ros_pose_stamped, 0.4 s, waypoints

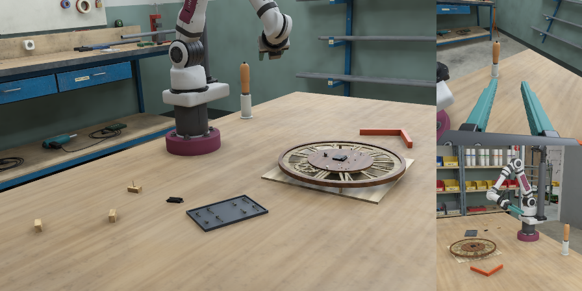R 164 188 264, -60 69 -40, 73 68 7, 42. Camera 939 -892 428, -65 69 -31, 74 67 -6
pose: {position: {x: 0.1638, y: 0.1881, z: 0.2643}, orientation: {x: -0.317, y: -0.776, z: -0.246, w: 0.487}}
gripper: {position: 0.0420}

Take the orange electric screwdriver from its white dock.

pose: {position: {x: 0.0568, y: 0.2590, z: 0.2807}, orientation: {x: -0.138, y: -0.839, z: -0.118, w: 0.512}}
gripper: {position: 0.0500}
